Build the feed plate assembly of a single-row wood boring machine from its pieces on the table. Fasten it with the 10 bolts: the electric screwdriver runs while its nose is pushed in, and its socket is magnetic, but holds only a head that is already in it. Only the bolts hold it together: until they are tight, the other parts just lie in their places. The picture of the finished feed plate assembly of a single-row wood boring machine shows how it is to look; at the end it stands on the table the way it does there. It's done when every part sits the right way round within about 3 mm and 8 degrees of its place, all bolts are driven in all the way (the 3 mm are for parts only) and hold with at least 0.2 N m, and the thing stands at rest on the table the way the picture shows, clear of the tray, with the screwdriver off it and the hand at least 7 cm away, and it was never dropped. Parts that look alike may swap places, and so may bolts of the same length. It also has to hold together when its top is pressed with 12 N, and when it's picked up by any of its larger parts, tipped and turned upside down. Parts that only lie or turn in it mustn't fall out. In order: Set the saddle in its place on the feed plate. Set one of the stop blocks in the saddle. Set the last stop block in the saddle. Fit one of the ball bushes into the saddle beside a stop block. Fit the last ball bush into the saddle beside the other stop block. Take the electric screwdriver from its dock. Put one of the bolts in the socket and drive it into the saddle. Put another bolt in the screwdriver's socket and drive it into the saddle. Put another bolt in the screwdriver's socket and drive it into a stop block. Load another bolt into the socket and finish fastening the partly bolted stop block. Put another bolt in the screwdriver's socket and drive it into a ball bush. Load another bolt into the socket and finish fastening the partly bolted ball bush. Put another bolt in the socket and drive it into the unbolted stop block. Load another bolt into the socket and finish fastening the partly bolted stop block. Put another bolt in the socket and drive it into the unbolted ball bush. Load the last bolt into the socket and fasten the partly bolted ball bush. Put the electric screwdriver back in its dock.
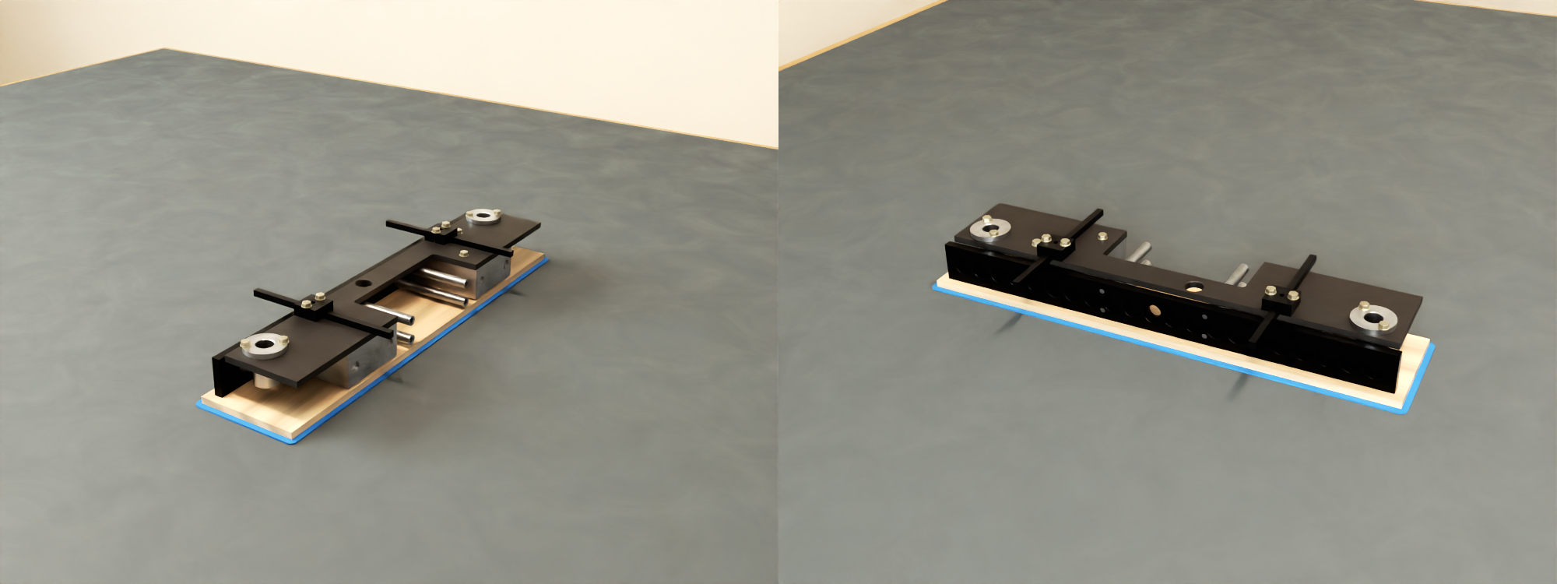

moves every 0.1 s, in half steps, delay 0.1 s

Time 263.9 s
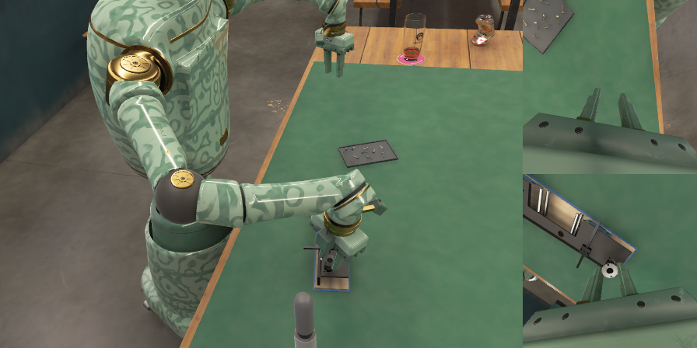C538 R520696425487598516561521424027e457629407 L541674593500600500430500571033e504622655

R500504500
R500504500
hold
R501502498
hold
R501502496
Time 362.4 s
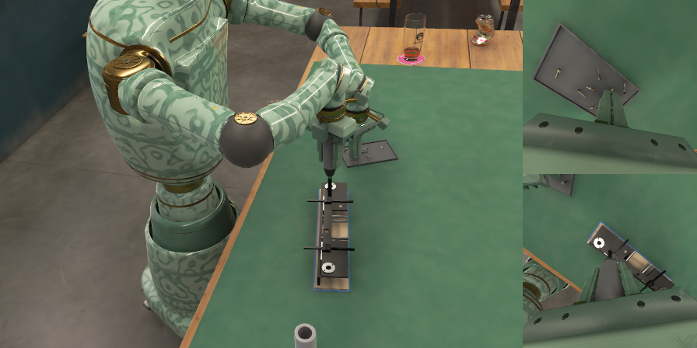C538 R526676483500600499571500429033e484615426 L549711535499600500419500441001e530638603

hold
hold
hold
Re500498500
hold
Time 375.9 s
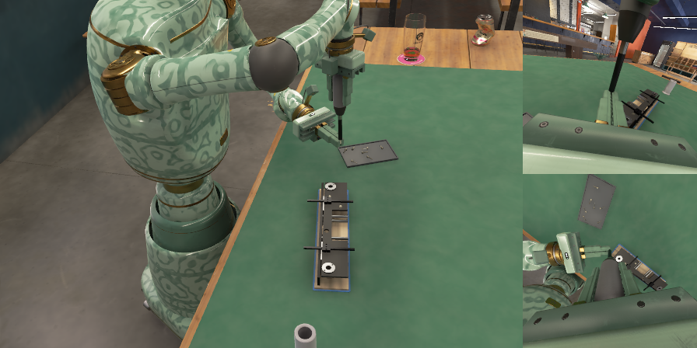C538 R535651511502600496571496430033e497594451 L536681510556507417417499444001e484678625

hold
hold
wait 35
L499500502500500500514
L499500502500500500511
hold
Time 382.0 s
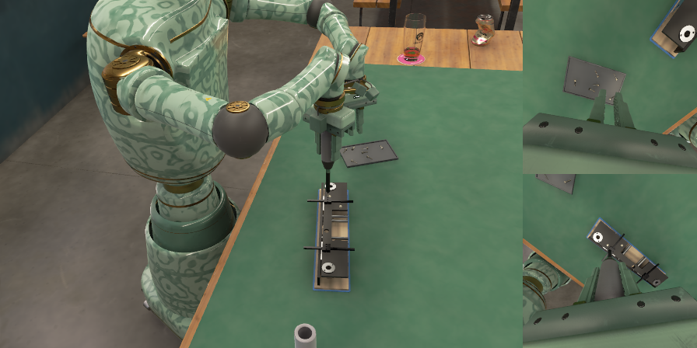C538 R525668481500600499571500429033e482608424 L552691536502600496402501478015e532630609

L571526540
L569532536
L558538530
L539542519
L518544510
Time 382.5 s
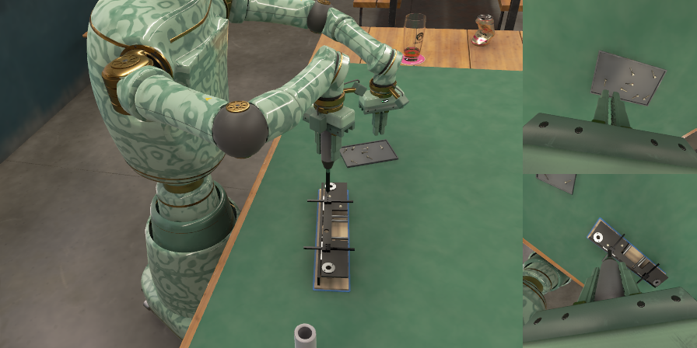C538 R525668481500600499571500429033e482608424 L568700545499600500402499479006e531635606

L505540504
L500530500
L500516500
hold
hold
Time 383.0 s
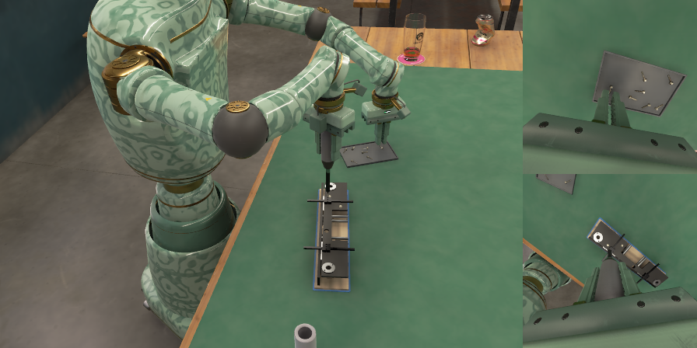C538 R525668481500600499571500429033e482608424 L569707545499600500402499479006e530638605

hold
hold
hold
hold
hold
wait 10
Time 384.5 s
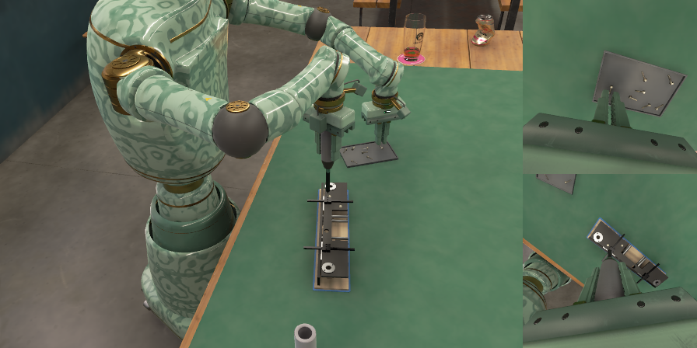C538 R525668481500600499571500429033e482608424 L569707545500600500402500479006e530638605

hold
hold
hold
hold
hold
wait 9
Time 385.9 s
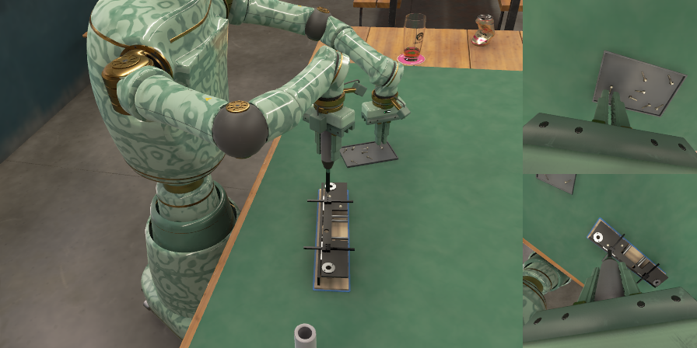C538 R525668481500600499571500429033e482608424 L569707545500600500402500479006e530638605

hold
hold
hold
hold
hold
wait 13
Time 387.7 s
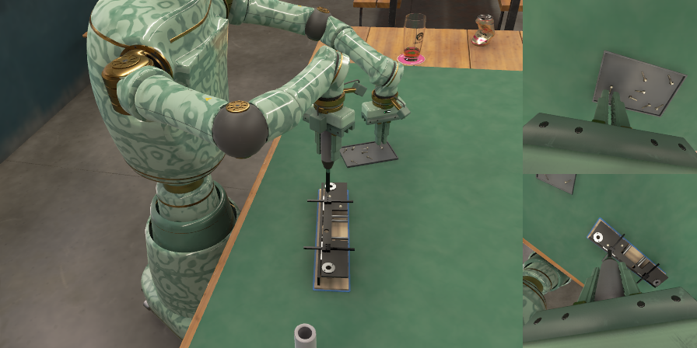C538 R525668481500600499571500429033e482608424 L569707545500600500402500479006e530638605

hold
hold
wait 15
R497500500
R497504500
R497506500
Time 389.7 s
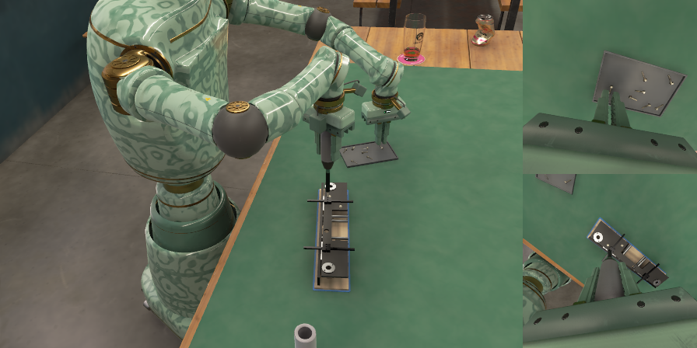C538 R525669481500600499571500429033e482609423 L569707545500600500402500479006e530638605

R498504499
R501500498
R503500500
R502500501
R499500504
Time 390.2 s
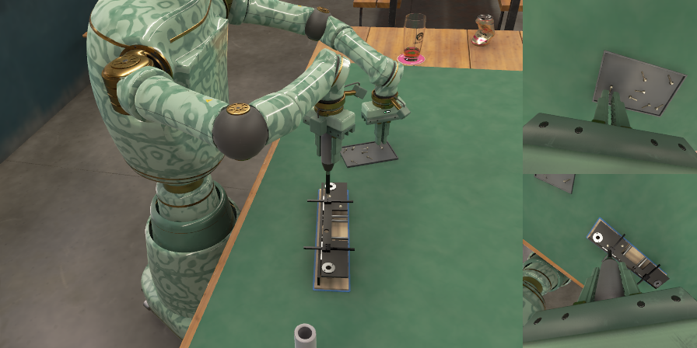C538 R525669481499600499571500430033e483609424 L569707545500600500402500479006e530638605

R496500505
R493496502
R494496498501500498500
R495498496
R499498494
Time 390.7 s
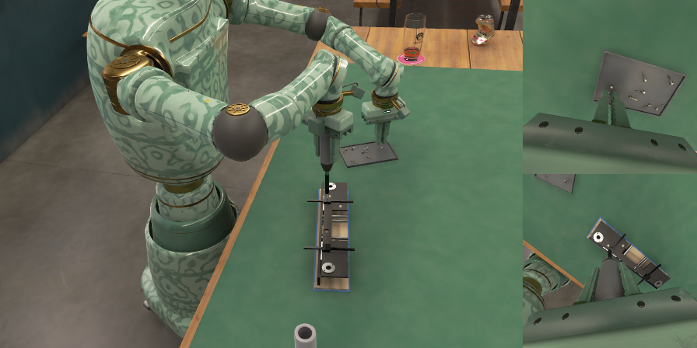C538 R524670481500600500571499429033e482610423 L569707545500600500402500479006e530638605

R504498495
R506498499
R505498504
R499496504
R492496504
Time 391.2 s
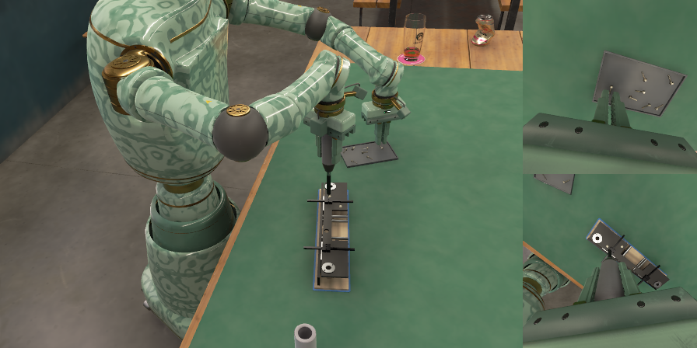C538 R525670481500600499571500429033e482610423 L569707545500600500402500479006e530638605

hold
R498498499
R501500498
R500502500
R499502502
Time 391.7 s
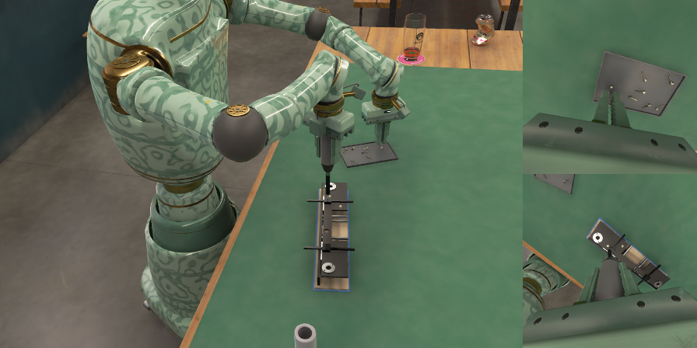C538 R525670481500600500571500429033e482610423 L569707545500600500402500479006e530638605

R499502502
R499502502
R498502499
R498502499
R500500500
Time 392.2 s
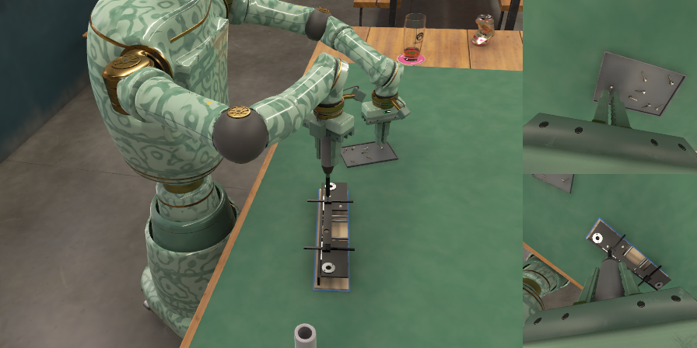C538 R525672481500600500571500429033e482611423 L569707545500600500402500479006e530638605

R502498501
R500498503
R497500503
R496500502
R496500499
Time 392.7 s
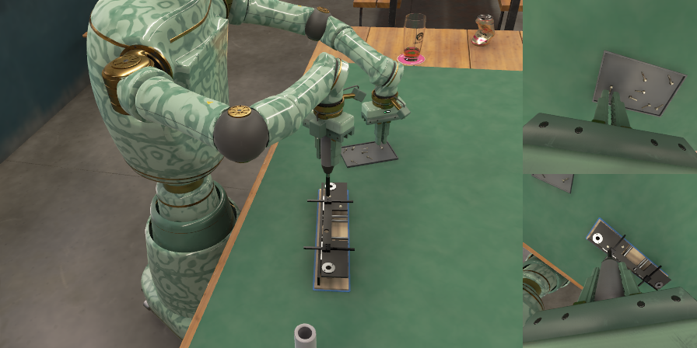C538 R525672481500600499571499429033e482611423 L569707545500600500402500479006e530638605

R497500497
R498500496
R500500497
R503500500
R504500501
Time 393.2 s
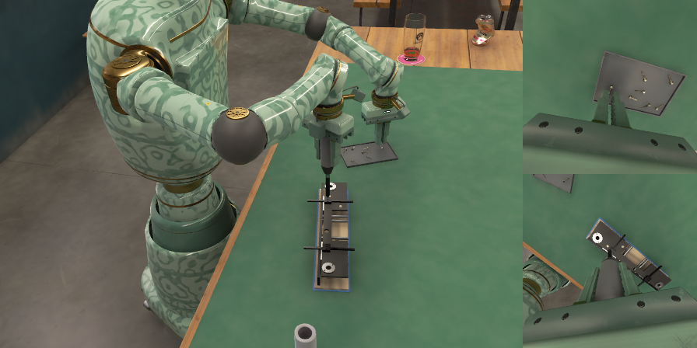C538 R525672480500600500571500429033e482611423 L569707545500600500402500479006e530638605

R502500501
R496500502
hold
hold
R500502500
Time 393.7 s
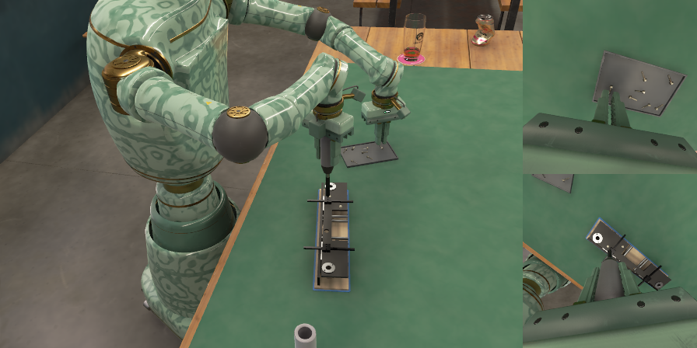C538 R525672481500600499571499429033e482611423 L569707545500600500402500479006e530638605

R500504500
R500506500
R500508500
R500498500
hold
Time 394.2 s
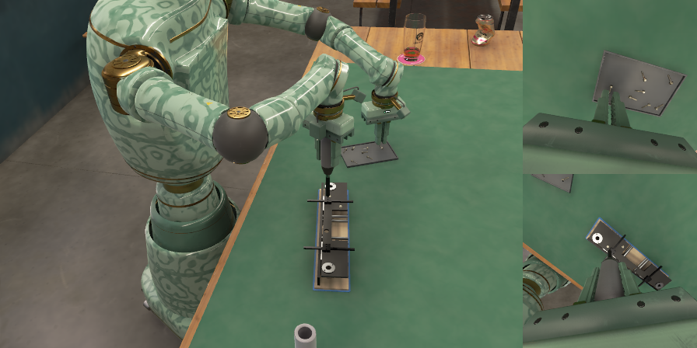C538 R525672481500600500571500429033e482611423 L569707545500600500402500479006e530638605

hold
hold
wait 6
R500504500
R500506500
hold
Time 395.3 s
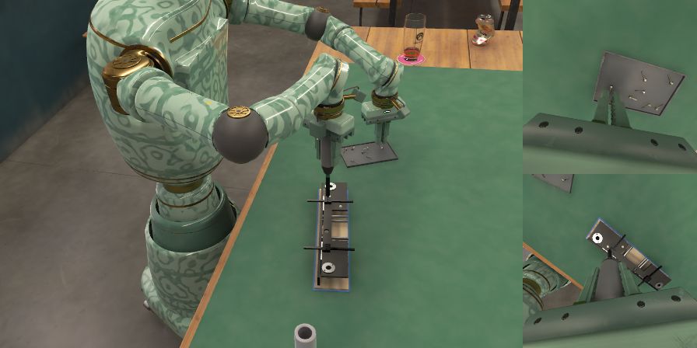C538 R525672481500600500571500429033e482611423 L569707545500600500402500479006e530638605

hold
hold
hold
R500504500
R500506500
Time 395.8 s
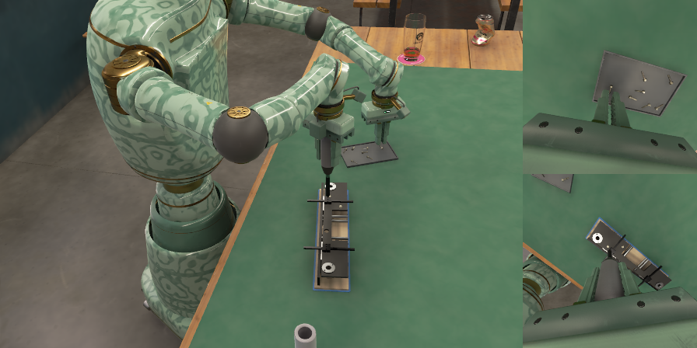C538 R525672481500600500571500429033e482611423 L569707545500600500402500479006e530638605

hold
R500506500
hold
L500502500500498500500
R500506500 L500504500500494500500
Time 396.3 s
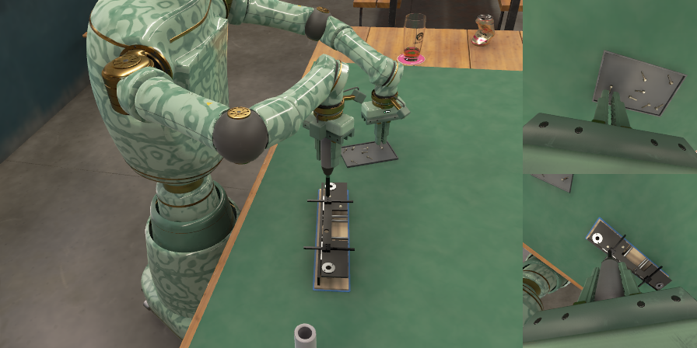C538 R525672481500600499571500429033e482611423 L569707545500600500402500479006e530638605

L502506501500494500500
R500506500 L502508501
L500510500
R500508500 L498510499
L500508500
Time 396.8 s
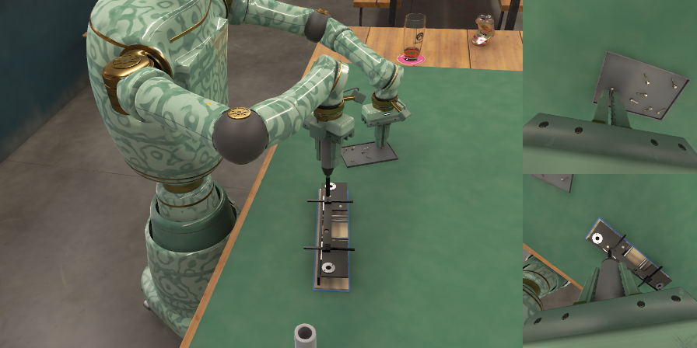C538 R525673481500600499571500429033e482612423 L569710545500600500403500476006e530640604

L500506500
hold
L498502499
L500504500
R500508500 L500506500
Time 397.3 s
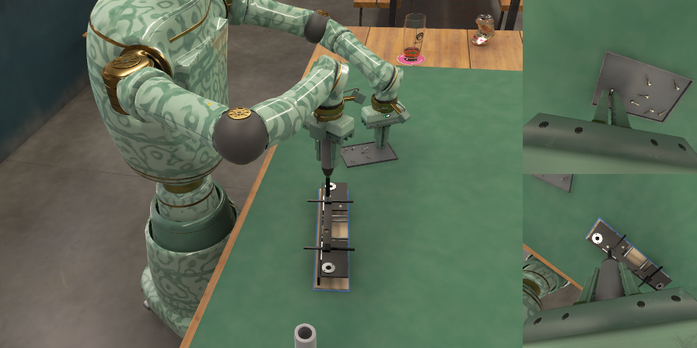C538 R525673481500600499571500429033e482612423 L569711545500600500403500476006e529640604

L500500500
R500506500
hold
hold
hold
